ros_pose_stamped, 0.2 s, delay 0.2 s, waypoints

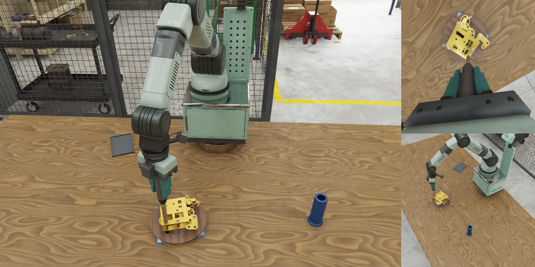R 510 -126 197, 0 0 -100, 50 87 0, 30. Camera 1105 63 806, -82 -10 -57, -10 99 -3
pose: {position: {x: 0.5102, y: -0.1258, z: 0.1973}, orientation: {x: -0.258, y: -0.966, z: 0.001, w: 0.001}}
gripper: {position: 0.0299}

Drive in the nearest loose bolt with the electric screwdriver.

pose: {position: {x: 0.5102, y: -0.1258, z: 0.1920}, orientation: {x: -0.255, y: -0.967, z: 0.002, w: 0.000}}
gripper: {position: 0.0003}
